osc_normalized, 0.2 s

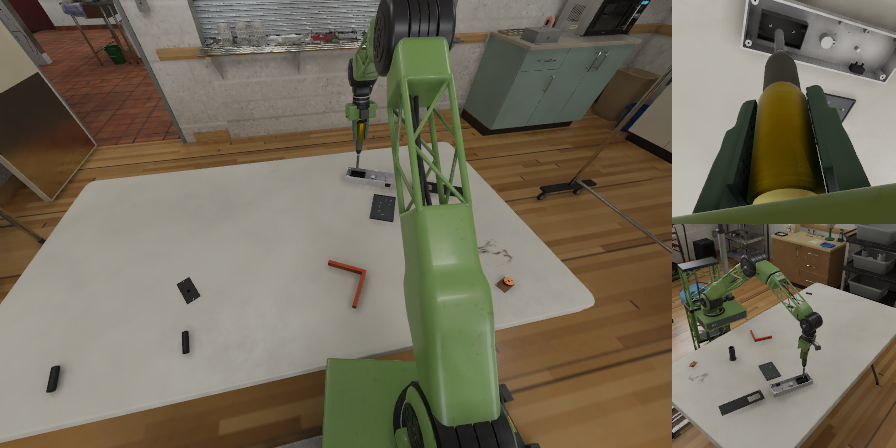R 988 130 202, -13 -4 -99, 32 -95 0, 35. Base. Head 2 48. Camera 20 198 746, 67 2 -74, 3 -100 0

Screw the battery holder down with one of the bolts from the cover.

[0.012, 0.063, -0.034, 0.009, 0.005, 0.058, 0.98, 0.000, 0.000, 0.000, 0.000, 0.000]
